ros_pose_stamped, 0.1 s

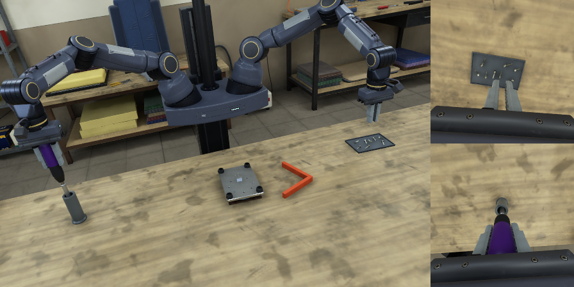R 510 -588 227, 0 1 -100, 0 -100 -1, 32. L 496 485 118, 0 0 -100, 3 -100 0, 10. Base. Camera 1398 -246 688, -85 14 -50, 23 97 -12
right_pose: {position: {x: 0.5097, y: -0.5880, z: 0.2267}, orientation: {x: -1.000, y: 0.001, z: -0.002, w: 0.003}}
right_gripper: {position: 0.0318}
left_pose: {position: {x: 0.4960, y: 0.4854, z: 0.1180}, orientation: {x: -1.000, y: -0.017, z: 0.002, w: 0.001}}
left_gripper: {position: 0.0102}
base: {forward: 0.0000, left: 0.0000, turn_left: 0.000}

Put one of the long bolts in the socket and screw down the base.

right_pose: {position: {x: 0.5085, y: -0.5850, z: 0.2684}, orientation: {x: -1.000, y: 0.001, z: -0.002, w: 0.003}}
right_gripper: {position: 0.0000}
left_pose: {position: {x: 0.4931, y: 0.4792, z: 0.1098}, orientation: {x: -0.998, y: 0.064, z: 0.001, w: 0.002}}
base: {forward: 0.0001, left: 0.0000, turn_left: 0.000}
